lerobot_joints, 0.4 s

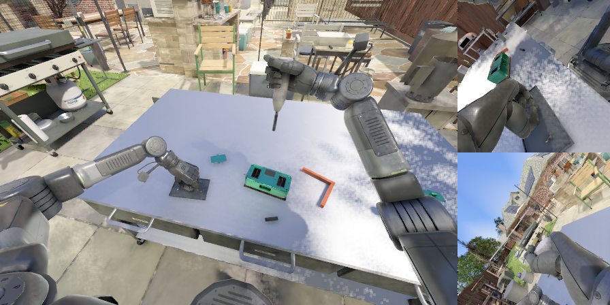R joints 67 16 -34 75 110 -49 41, 573 49 437, -39 92 8, 92 39 2, 0, tips 36 63 103, 20 35 73, 5 33 73, -9 28 69, -21 27 69. L joints 52 59 -63 92 105 -66 -72, 424 261 19, 0 0 -100, 3 100 0, 0, tips 17 -39 106, 19 -52 108, 7 -44 68, -10 -41 61, -21 -40 55. Torso joints 266. Base. Head 14 42. Camera 106 21 597, 68 17 -71, 23 -97 -1
{"right_j1.pos": 66.9, "right_j2.pos": 15.7, "right_j3.pos": -34.4, "right_j4.pos": 75.1, "right_j5.pos": 110.3, "right_j6.pos": -48.8, "right_j7.pos": 41.4, "right_grip.pos": 0, "right_thumb_x.pos": 36.5, "right_thumb_y.pos": 63.5, "right_thumb_z.pos": 102.9, "right_index_x.pos": 19.5, "right_index_y.pos": 34.8, "right_index_z.pos": 72.8, "right_middle_x.pos": 5.5, "right_middle_y.pos": 33.0, "right_middle_z.pos": 72.7, "right_ring_x.pos": -8.6, "right_ring_y.pos": 28.2, "right_ring_z.pos": 69.4, "right_little_x.pos": -21.0, "right_little_y.pos": 27.3, "right_little_z.pos": 68.8, "left_j1.pos": 52.1, "left_j2.pos": 59.1, "left_j3.pos": -62.8, "left_j4.pos": 92.1, "left_j5.pos": 104.8, "left_j6.pos": -66.3, "left_j7.pos": -72.4, "left_grip.pos": 0, "left_thumb_x.pos": 17.4, "left_thumb_y.pos": -39.3, "left_thumb_z.pos": 106.1, "left_index_x.pos": 19.0, "left_index_y.pos": -52.3, "left_index_z.pos": 107.8, "left_middle_x.pos": 6.7, "left_middle_y.pos": -43.6, "left_middle_z.pos": 68.3, "left_ring_x.pos": -9.6, "left_ring_y.pos": -41.2, "left_ring_z.pos": 60.7, "left_little_x.pos": -21.4, "left_little_y.pos": -40.2, "left_little_z.pos": 54.8, "t1.pos": 265.6, "forward.pos": 0.0, "left.pos": 0.0, "turn_left.pos": 0.0, "pan.pos": 13.5, "tilt.pos": 41.7}

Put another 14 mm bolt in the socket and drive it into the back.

{"right_j1.pos": 67.3, "right_j2.pos": 15.8, "right_j3.pos": -34.7, "right_j4.pos": 75.1, "right_j5.pos": 110.1, "right_j6.pos": -49.0, "right_j7.pos": 41.6, "right_grip.pos": 0, "right_thumb_x.pos": 34.2, "right_thumb_y.pos": 74.1, "right_thumb_z.pos": 96.7, "right_index_x.pos": 20.8, "right_index_y.pos": 43.9, "right_index_z.pos": 51.0, "right_middle_x.pos": 5.5, "right_middle_y.pos": 42.1, "right_middle_z.pos": 54.8, "right_ring_x.pos": -9.9, "right_ring_y.pos": 40.1, "right_ring_z.pos": 51.4, "right_little_x.pos": -22.2, "right_little_y.pos": 40.3, "right_little_z.pos": 45.8, "left_j1.pos": 52.7, "left_j2.pos": 59.4, "left_j3.pos": -62.4, "left_j4.pos": 92.8, "left_j5.pos": 105.1, "left_j6.pos": -67.0, "left_j7.pos": -71.6, "left_grip.pos": 0, "left_thumb_x.pos": 17.4, "left_thumb_y.pos": -40.3, "left_thumb_z.pos": 105.9, "left_index_x.pos": 19.0, "left_index_y.pos": -50.8, "left_index_z.pos": 105.9, "left_middle_x.pos": 6.7, "left_middle_y.pos": -43.6, "left_middle_z.pos": 71.3, "left_ring_x.pos": -9.5, "left_ring_y.pos": -41.2, "left_ring_z.pos": 62.7, "left_little_x.pos": -20.9, "left_little_y.pos": -39.1, "left_little_z.pos": 56.5, "t1.pos": 265.7, "forward.pos": 0.1, "left.pos": -0.1, "turn_left.pos": 0.0, "pan.pos": 13.5, "tilt.pos": 41.8}
